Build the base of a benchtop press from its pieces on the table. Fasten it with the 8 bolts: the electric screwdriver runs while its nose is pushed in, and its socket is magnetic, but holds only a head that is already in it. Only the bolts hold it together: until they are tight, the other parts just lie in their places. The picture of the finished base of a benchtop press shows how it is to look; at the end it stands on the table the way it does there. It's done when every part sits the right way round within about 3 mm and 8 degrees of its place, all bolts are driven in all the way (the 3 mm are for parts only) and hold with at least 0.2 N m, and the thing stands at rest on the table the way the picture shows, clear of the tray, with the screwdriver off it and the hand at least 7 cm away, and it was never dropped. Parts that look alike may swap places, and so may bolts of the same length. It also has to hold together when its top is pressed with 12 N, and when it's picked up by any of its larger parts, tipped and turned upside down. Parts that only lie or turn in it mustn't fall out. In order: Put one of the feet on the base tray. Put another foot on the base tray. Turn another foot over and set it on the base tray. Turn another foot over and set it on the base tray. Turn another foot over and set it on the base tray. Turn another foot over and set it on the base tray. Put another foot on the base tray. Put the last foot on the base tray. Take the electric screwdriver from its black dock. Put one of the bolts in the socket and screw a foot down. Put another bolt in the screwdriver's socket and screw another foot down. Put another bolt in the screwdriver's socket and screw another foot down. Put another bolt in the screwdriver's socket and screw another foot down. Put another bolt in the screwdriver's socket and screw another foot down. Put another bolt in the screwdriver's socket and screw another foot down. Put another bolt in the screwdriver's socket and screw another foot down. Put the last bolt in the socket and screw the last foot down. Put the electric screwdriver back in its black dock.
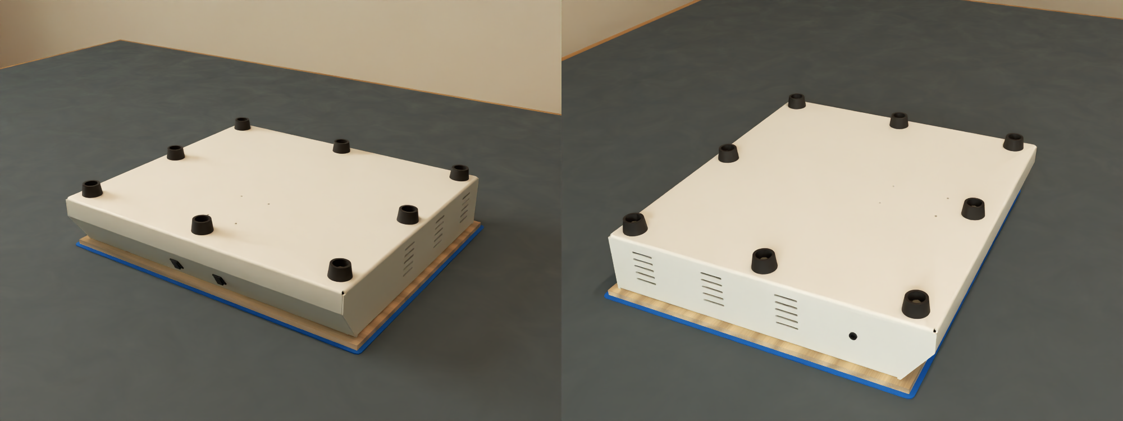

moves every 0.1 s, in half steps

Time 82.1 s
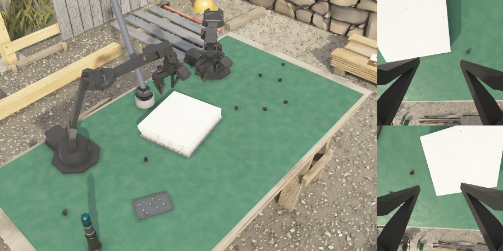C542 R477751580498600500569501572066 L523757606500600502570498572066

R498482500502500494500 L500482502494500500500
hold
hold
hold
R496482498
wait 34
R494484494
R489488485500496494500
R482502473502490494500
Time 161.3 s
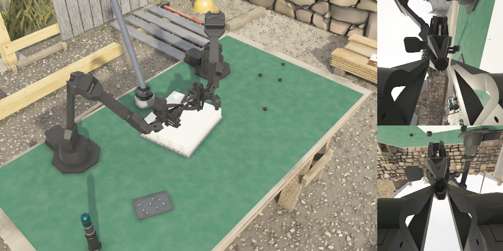C542 R493771578571502570430496572018 L492772577432501427499600502034

R504478494 L513460511
R498474494502500494500 L523460521
R493472490502500496500 L536458530492500500500
R485472483502496498500 L550464537492502496500
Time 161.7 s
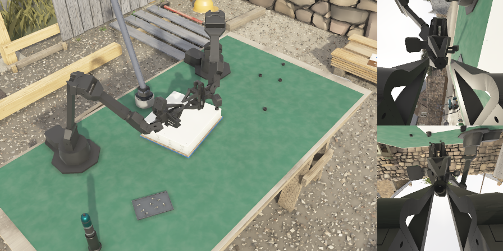C542 R493771578571502570430495571018 L494772579432502427499600503034

R481472479504490508500 L566472544496504492500
R479468477503482518500 L579480549501506486500
R477470477500474534500 L595486554505506478500
R475474477493468548500 L609494556510506471500
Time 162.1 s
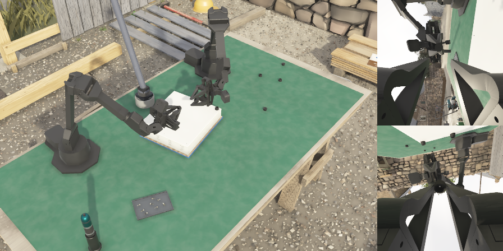C542 R489772576564510576426482565018 L505773586430509429506600506034

R473488478484466561500 L621498557512506465500
R469508484474468571500 L627498553514506461500
R471518488464472574500 L631502552514506459500
R471524490456478574500 L631504550516506457500
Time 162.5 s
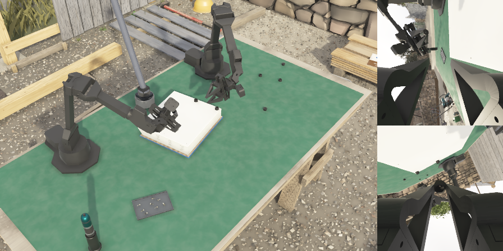C542 R484775573540539583429456555018 L524778594432530434525595518034

R475528491448486571500 L631510548521506455500
R476528495440494567500 L634520546525506453500
R480526493432502560500 L636528546529506454500
R484524491427512552500 L638528546531506452500
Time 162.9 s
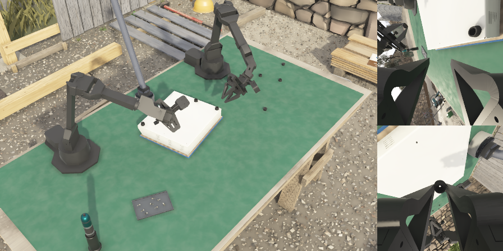C542 R479781571513572568449446568018 L544785602439555443546583531034

R486518491424520540500 L639532548535506452500
R490506491421528523500 L639534548539506450500
R492504492425530510500 L641536548543504450500
R492506494432528498500 L641538548545502448500
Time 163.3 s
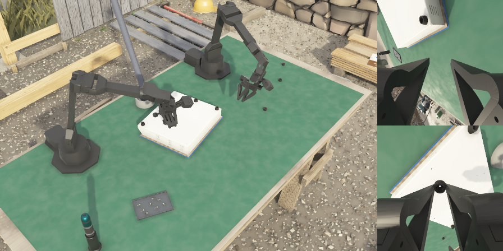C542 R476788570500595531472471591018 L565792610455580460566560545034

R496506494446522491500 L641540548543498446500
R494508498461516488500 L637542548543498444500
R494512500476508491500 L626542541539498444500
R496514500486504493500 L608544534535500448500
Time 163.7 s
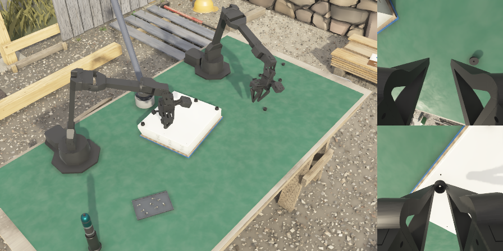C542 R475793569503600505483495598018 L585801619479596483578527557034

R498510502494502496500 L585544525527502455500
L557542517518502467500
R500498504 L535534510511502479500
L522524507
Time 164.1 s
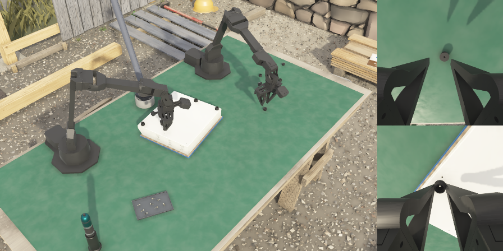C542 R474795569504600503484498599018 L596809623499600496581503559034

L514514505502500494500
L508504502
L506498500
hold
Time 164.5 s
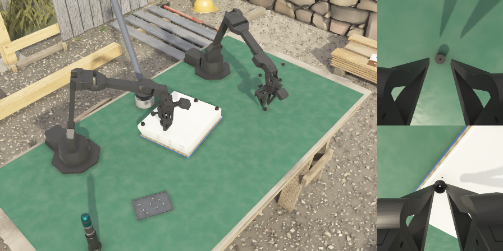C542 R474795569504600503484498599018 L597812624500600498581501559034

hold
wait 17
R502496504 L508492494
R502502506 L511494491
R500510508 L513500489
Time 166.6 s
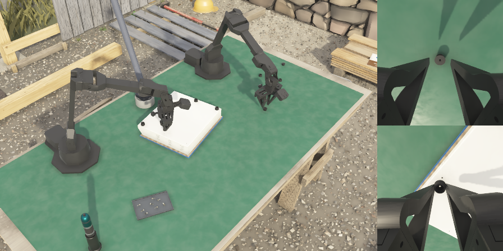C542 R474795569504600503484498599018 L597813625500600499581501559034

R498518508 L515506485
R495522510 L509512488
R493522510 L503516490
R496518508 L500512494
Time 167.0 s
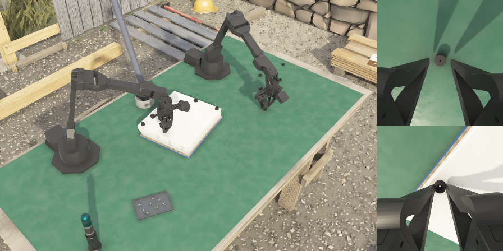C542 R473799570504600503484498599018 L598816623500600499581501559034

R498514508 L498510496498500498478
R500510506 L498502496498500498500
R500504504500500498516
R500500504
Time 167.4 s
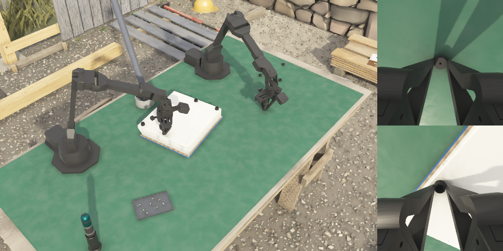C542 R473802570504600503484498599022 L598818624501600498581501559019

hold
hold
hold
L498494494498500498490
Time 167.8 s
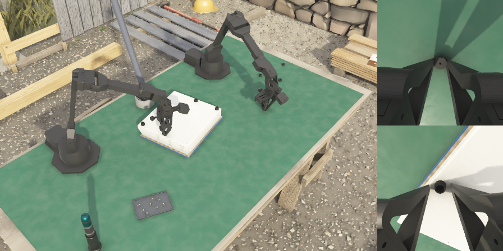C542 R473802570504600503484498599034 L598818624501600498581501559018

hold
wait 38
R504490504 L500490494496500498500
R510474503502500494500 L505472490494498496500
R514456499504500492500 L509452488490498495500
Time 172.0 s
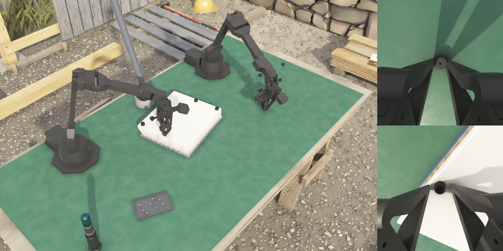C542 R472803570504600502484498599034 L598818624501600498581500559018

R516442501511500491500 L503432486488494501500
R520430501519500491500 L491414483483490511500
R520422501533500492500 L467404480477484525500
R522420505546500493500 L443402479472478538500
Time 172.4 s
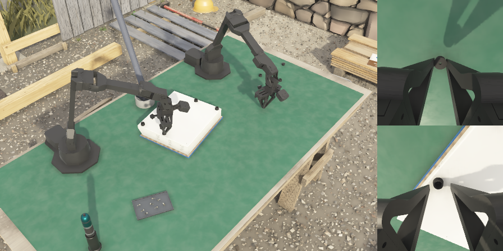C542 R473798570503599510482491598034 L595812623494600495578508563018

R524420509563500490500 L417398473463474552500
R527420514573500484500 L396398468459472560500
R537416520580502473500 L378402463454470565500
R547410523580506461500 L366404456454470567500
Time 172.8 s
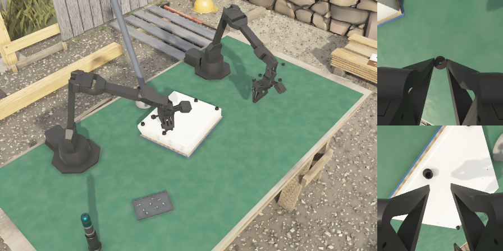C542 R476790572505590544480458588034 L579801619466591475560541569018

R553412527579512452500 L362408454456468568500
R557416527575518446500 L364410454458468566500
R562426530571524444500 L362412454462468564500
R566432530567530444500 L360414456466468564500
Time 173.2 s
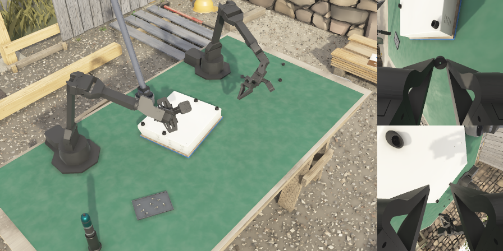C542 R484781577528560575469432566034 L558790613442566451526571565018

R572436536563534442500 L360416458470472566500
R574442540557538443500 L362420458474474567500
R574452542549542449500 L364428458478478567500
R569458546541540456500 L368436456484480567500
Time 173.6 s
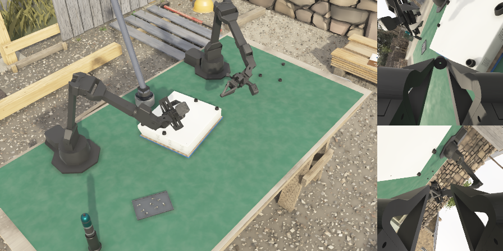C542 R495773582556522580456426551034 L537781607432536436488581558018

R562464544530534466500 L372440455486484563500
R554468537521528475500 L381444451489486559500
R540474528513518485500 L397454450491488550500
R529478520 L417460453492490540500
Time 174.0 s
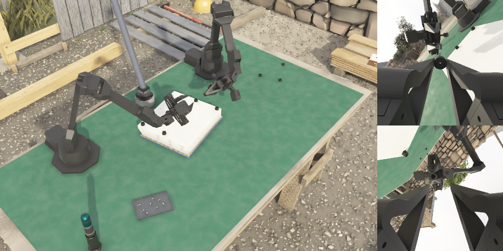C542 R503771589570503572453427549034 L517774599430510429458575552018

R519478511504504492500 L444470461495494526500
L468476470
L485478477494496508500
hold
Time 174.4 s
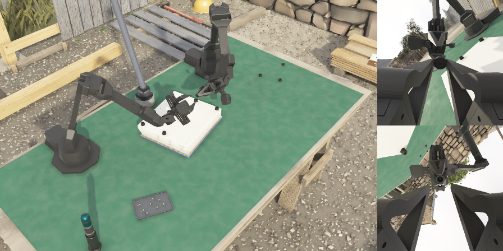C542 R505771590571502570453426549034 L510773595431502427449570550018

hold
L496480494494500500500
R506476506
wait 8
L496480496
hold
hold
hold
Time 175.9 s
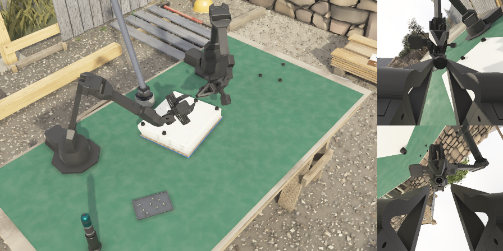C542 R505771590571502570453426549034 L510773595432501427448569550018

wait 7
R506476506
R508478508
R513478515
R517480521
R520480527
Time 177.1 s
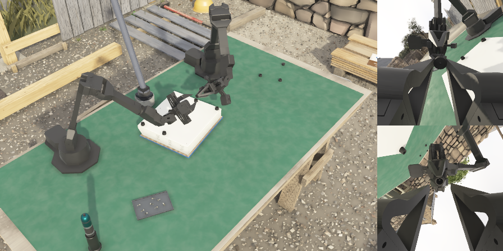C542 R506771591571502570453426549034 L510773595432501427448569550018

R524480529
R524478529
R522476527
R519476521
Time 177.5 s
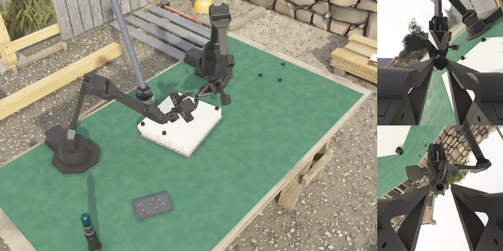C542 R509771595571502570453427549034 L510773595432501427448569550018

R515476517
hold
hold
hold
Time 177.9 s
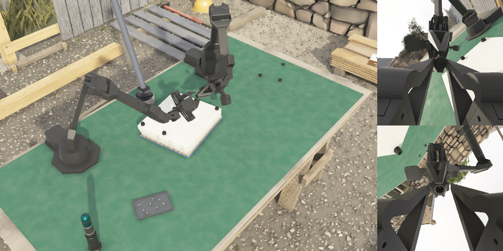C542 R510771596571502570453427549034 L510773595432501427448569550018

R506476506502500494478
hold
hold
hold
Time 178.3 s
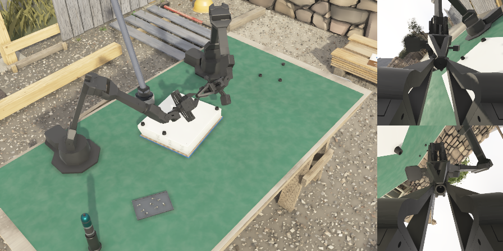C542 R511771595571502570453427549019 L510773595432501427448569550018

hold
hold
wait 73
L496480496494502500516
R504474504
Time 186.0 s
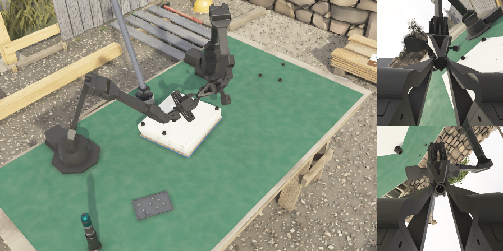C542 R511771595572502570454427549018 L510773595432501427448569550023

R504472502
R506472498502500494500
R506472496 L500482494
R506472496502502494490 L504478498
L510474503494498500500
R502470494 L519472511
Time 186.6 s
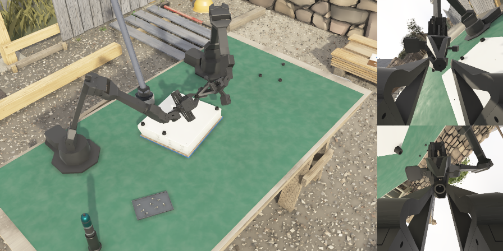C542 R511771595571502570454426549018 L510773595431502427449570550034

R496462492502500492500 L531472522
R489460485502498492500 L544474537494498498500
R481458477500492494500 L555478549496496496500
R474452462498482498500 L569484562499494490500
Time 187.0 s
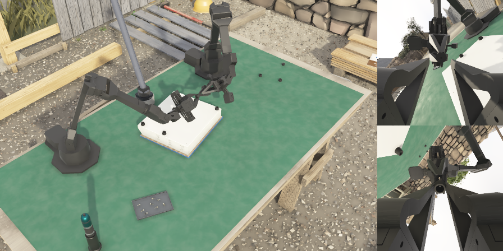C542 R510772595570502571453426549018 L515773599432503427449570550034

R471446448492470504500 L580488573501492484500
R470456434479460515500 L589494585503490478500
R472472422462452526500 L597500596506486472500
R473486414446452537500 L602504602508484470500
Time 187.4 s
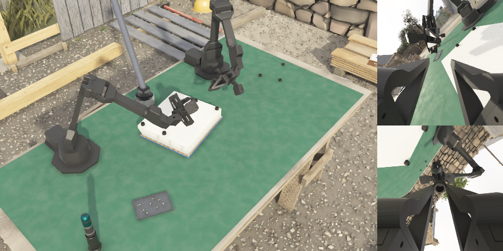C542 R505771587554516583454423544018 L528774611437512424454573550034

R475496410433458542500 L606508604510480467500
R479508415423466546500 L608512606512478467500
R483516421417476547500 L608516606512476465500
R486516427415488545500 L608516606514474465500
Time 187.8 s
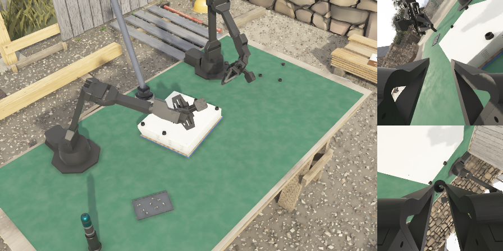C542 R500774574526557578465431563018 L545777627449528419461577551034

R490518429413498543500 L606518606516472465500
R494518438414510537500 L608516604518470465500
R497518444414520529500 L612512601520470465500
R501522452421524521500 L616512601524472467500
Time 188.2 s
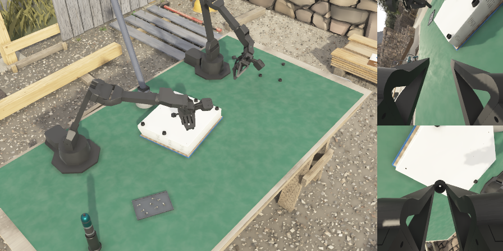C542 R498780562509590542484459590018 L562781644468544416468578553034

R500528460427526514500 L616516603528474470500
R502530468442520507500 L616516605530476472500
R503528476458514500500 L616518607531480476500
R505522482474508497500 L616518609535482480500
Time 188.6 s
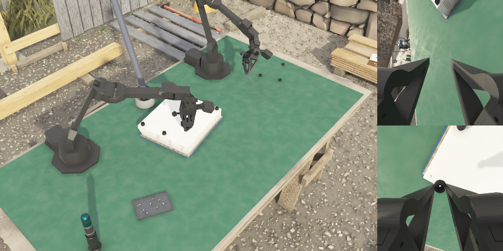C542 R498786557504600509498492600017 L580786660486560422471573561034

R503518482486506497500 L614520611537486484500
R503508486492504498500 L614520611539490486500
R502500492 L612520611541494486500
L612518611541498488500
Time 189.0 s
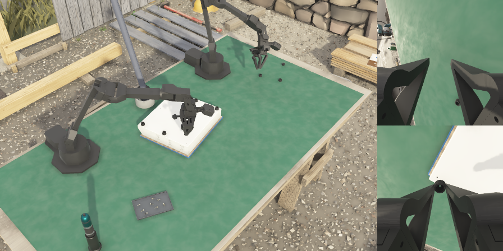C542 R498790555504600502500498600017 L597790677496576435471561574034

L612518613543500488500
L614518615543502488500
R502490498 L612522617543504488500
L612524617545506491500
